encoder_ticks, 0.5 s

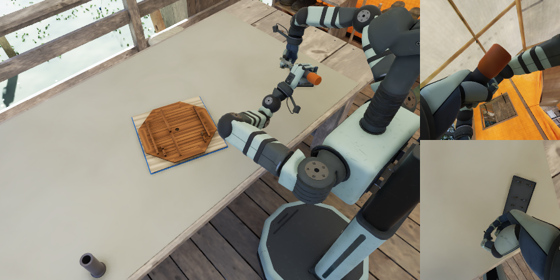R joints 128 27 27 71 49 -61 38, 540 -246 126, -16 79 -59, 3 -60 -80, 0, tips 15 33 90, 16 44 91, 6 37 59, -8 35 52. L joints 90 8 56 97 -68 -11 -73, 356 -187 262, -29 -96 -3, -19 9 -98, 0, tips 30 -55 86, 16 -31 58, 5 -30 58, -8 -28 53. Torso joints 604. Base. Camera -72 676 994, 48 -39 -79, -66 -75 -4
3508,2351,2355,2861,2607,1356,2482,0,15,33,90,16,44,91,6,37,59,-8,35,52,3069,2135,2681,3148,1277,1920,1216,0,30,-55,86,16,-31,58,5,-30,58,-8,-28,53,604,0,0,2048

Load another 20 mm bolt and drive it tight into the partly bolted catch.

3479,2387,2441,2844,2633,1279,2589,0,15,34,90,16,42,90,6,37,58,-8,35,52,3072,2137,2681,3148,1278,1921,1219,1,28,-58,83,18,-38,47,5,-39,46,-9,-38,45,604,0,0,2048
